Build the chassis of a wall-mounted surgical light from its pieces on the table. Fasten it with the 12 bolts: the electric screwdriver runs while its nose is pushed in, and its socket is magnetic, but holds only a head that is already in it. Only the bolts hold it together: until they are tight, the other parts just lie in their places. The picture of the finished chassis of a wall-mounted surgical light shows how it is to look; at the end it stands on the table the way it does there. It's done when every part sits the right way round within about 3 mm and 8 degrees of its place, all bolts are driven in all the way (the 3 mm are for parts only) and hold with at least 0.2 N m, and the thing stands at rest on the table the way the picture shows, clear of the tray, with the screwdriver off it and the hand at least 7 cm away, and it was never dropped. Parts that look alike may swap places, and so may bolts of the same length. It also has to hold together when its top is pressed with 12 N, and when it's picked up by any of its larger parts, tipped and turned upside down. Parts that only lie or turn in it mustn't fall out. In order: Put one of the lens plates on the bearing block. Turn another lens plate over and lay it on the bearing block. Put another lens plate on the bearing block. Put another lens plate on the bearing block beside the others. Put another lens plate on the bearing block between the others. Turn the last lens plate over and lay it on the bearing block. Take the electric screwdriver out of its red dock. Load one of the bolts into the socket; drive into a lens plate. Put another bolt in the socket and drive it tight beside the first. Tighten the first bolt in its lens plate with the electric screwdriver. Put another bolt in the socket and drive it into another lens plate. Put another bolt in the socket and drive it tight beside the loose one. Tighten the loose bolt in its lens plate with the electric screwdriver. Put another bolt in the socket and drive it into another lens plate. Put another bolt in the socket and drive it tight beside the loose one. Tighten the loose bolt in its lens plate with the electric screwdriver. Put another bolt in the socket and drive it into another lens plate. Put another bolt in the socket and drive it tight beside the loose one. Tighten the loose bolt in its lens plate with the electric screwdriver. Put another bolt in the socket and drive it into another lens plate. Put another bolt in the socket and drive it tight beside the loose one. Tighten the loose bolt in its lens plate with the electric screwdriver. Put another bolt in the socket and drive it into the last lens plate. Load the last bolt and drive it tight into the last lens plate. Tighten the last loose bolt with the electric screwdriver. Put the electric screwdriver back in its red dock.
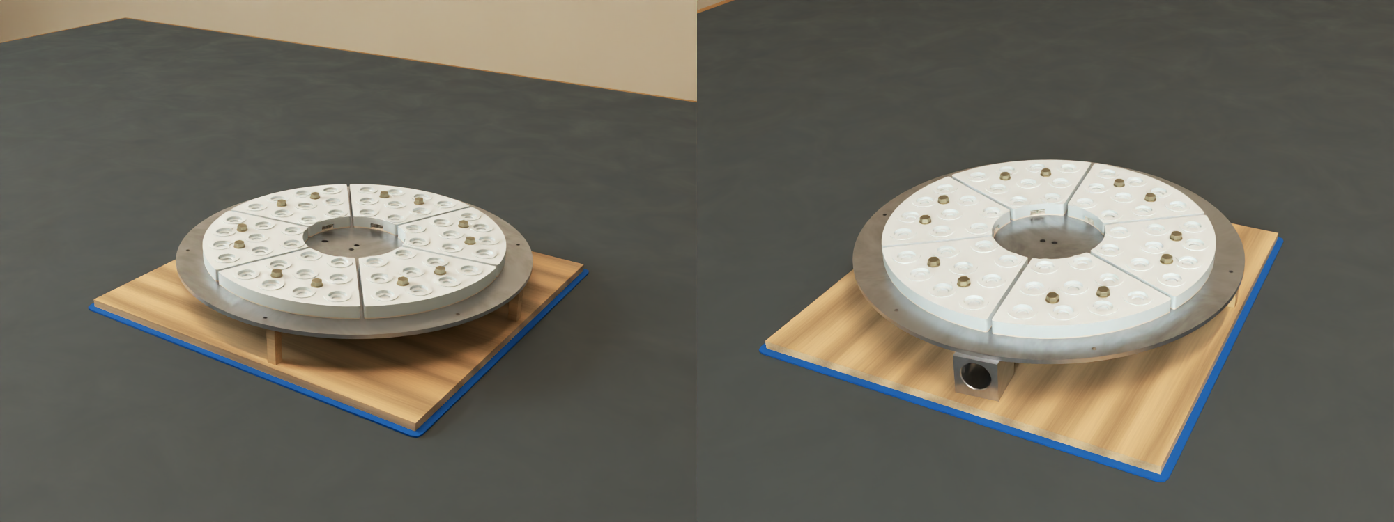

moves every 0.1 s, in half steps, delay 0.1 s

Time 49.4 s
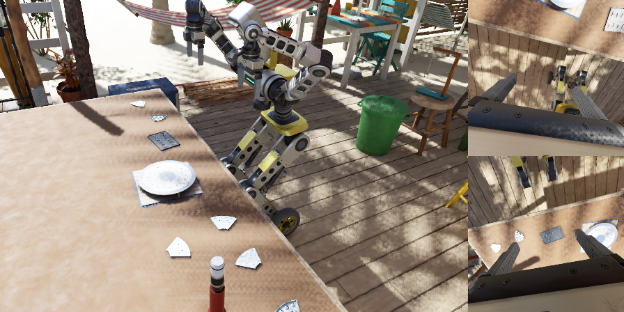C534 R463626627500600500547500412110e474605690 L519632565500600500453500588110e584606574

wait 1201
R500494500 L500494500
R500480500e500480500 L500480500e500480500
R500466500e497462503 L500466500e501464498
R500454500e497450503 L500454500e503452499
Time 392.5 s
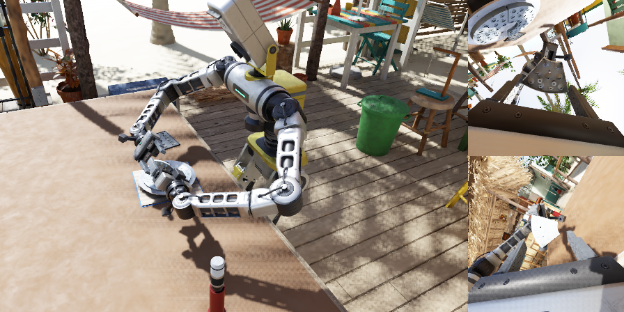C534 R441673501546500411443577470079e433659618 L448669493455500589432436465089e543652437

R500500500
hold
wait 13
R501500498
R502500494
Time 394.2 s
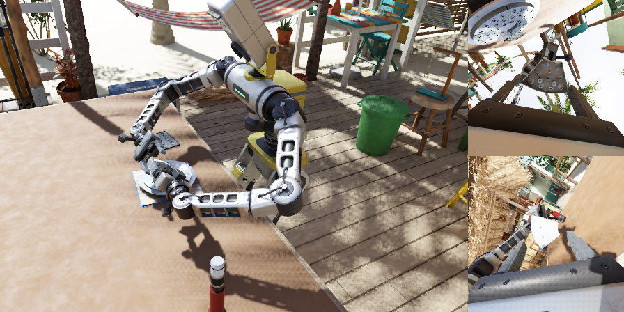C534 R441673501546500411443577470079e433659618 L448669493455500589431436465089e542652437

R506500490e497496492
R511500483500502500500
R513498477498502499500
R515498472
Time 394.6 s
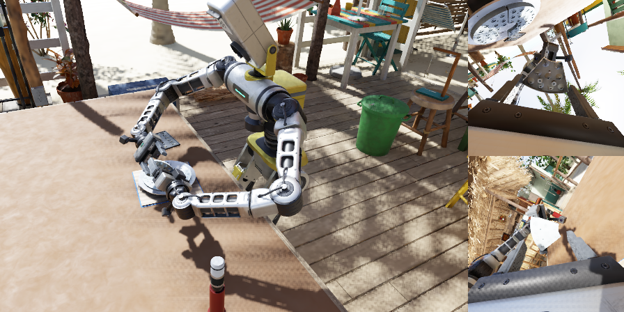C534 R443673497545499411443577470079e433660615 L448669493455500589431436465089e542652437

R513500473499500497500
R511500476
R509498482
R508498486
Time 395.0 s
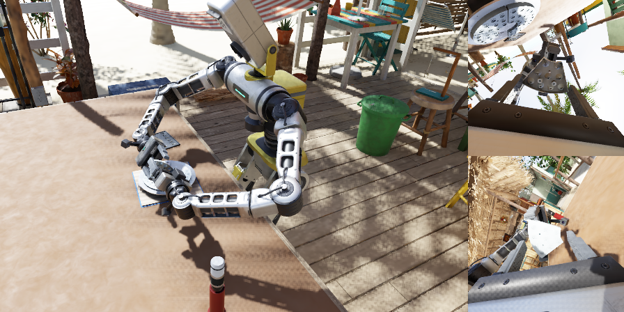C534 R445673492546498411444577470079e433661611 L448669493455500589431436465089e542652437

R504500491
R502500494
hold
hold
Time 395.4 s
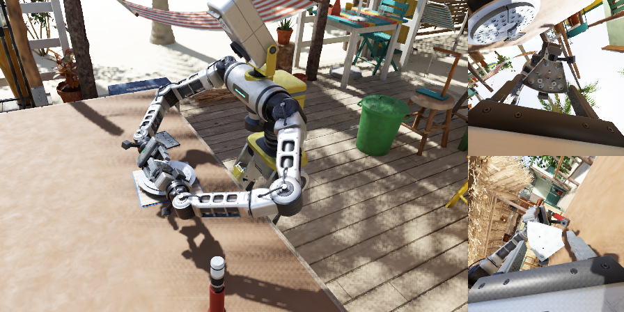C534 R446673490545498411444577470079e433661609 L448669493455500589431436465089e542652437

R500500500500500500460
R500500500500500500460
R500500500500500500460
R500498500500500500490
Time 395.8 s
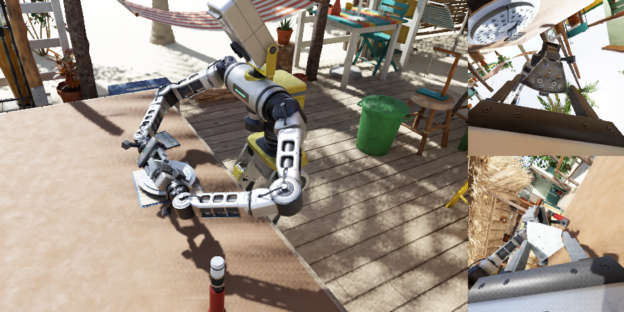C534 R446673490545499411444577470063e433661609 L448669493455500589432436465089e542652437

R500498500500500500490
R500500500500500500490
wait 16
L500500500500500500518
hold
hold
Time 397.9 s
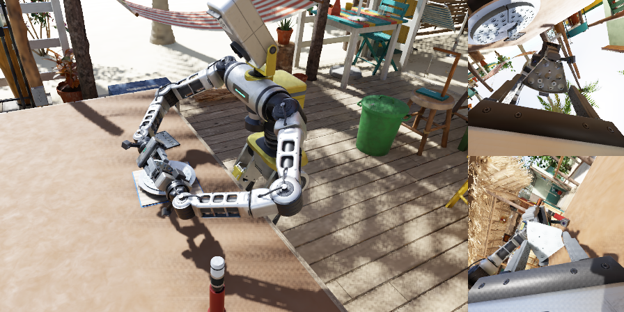C534 R446673490545499411444577470063e433661609 L448669493455500589432436465107e542652437

hold
L501500498
L502500494
R499500502 L504500489
R498500506 L509500482
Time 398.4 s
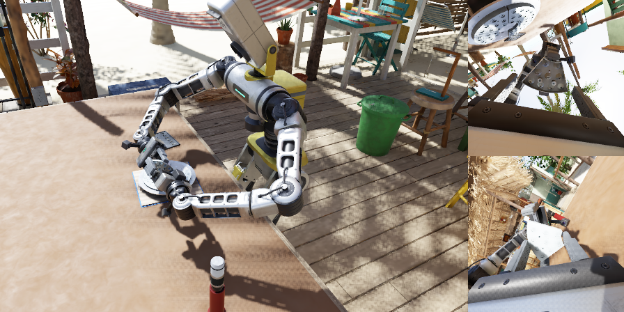C534 R446673490545499411444577470063e433661610 L449669492455500589432436465107e543652437

R496500509501500503500 L512500479498500499500
R496504516503500508500 L514502475494500498500
R497508525505500515500 L513502473489500496500e512474492
R499514530508498523500 L512504475482500491500
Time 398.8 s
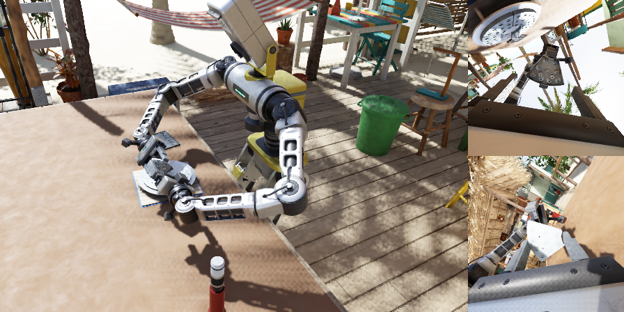C534 R445674494545503411439574472063e432659613 L451670486455504589430436468107e546649436

R502518535512496530500 L511508478473500487500
R504522540515494540500 L508512484465502484500
R505526543519490546500 L506512490458502482500
R507528543522488549500 L505512493451500477500
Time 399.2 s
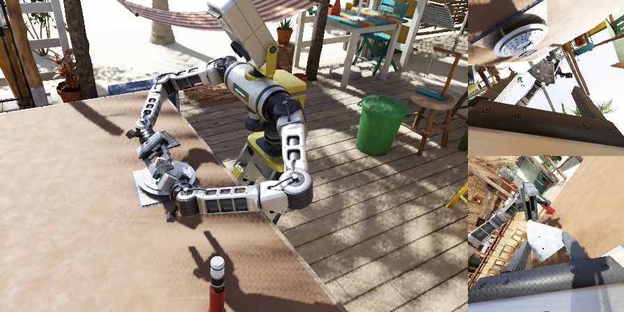C534 R446678502545526415421557476063e429647619 L453672483458532585423438485107e547640434

R509528544523484552500 L505512493447500475500
R511528545524482554500e484398496 L503512493445502475500
R511528545525480552500 L504512491445502475500e464450499
R508528546526476549500 L504512489445500475500
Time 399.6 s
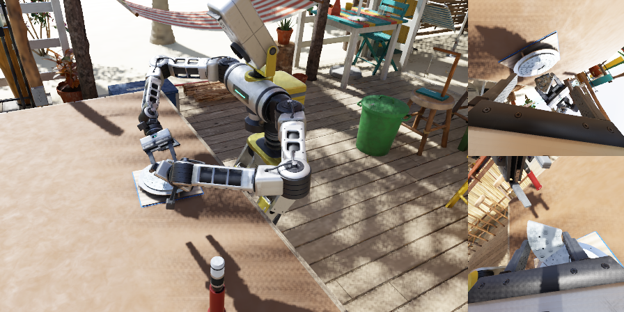C534 R448685512538557427408526472063e426626619 L454675481468570564412453508107e542631433

R507526548527472547500 L506508490445502475500
R507530550528470545500 L507512488446502473500
R505526547528470543500 L505506487450500474500
R507526550532468540500e511442459 L505504487453502478500e443456521
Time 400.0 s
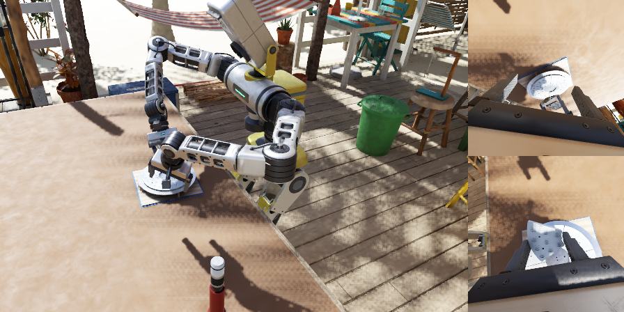C534 R450691523528581449411502454063e428607611 L455676479485594530405478523107e530620435

R508524550532464538500e506474472 L506502490459502480500
R507524550531462536500e500496477 L503500493466502483500
R505524549533464532500e498508478 L503500493475500488500
R504524545530466527500 L502500494483500494500
